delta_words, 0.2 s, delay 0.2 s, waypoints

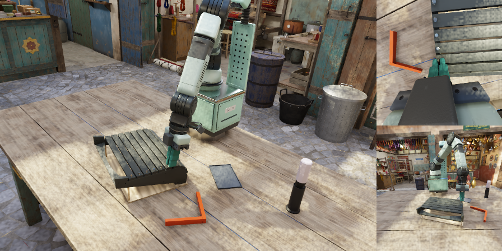R -32 598 848, -16 98 -11, -58 0 82, 6. Camera 713, 2 47 88, 100 -5 0

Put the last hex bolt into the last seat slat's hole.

R right 1 down 1 near 3 cw 14 close 3
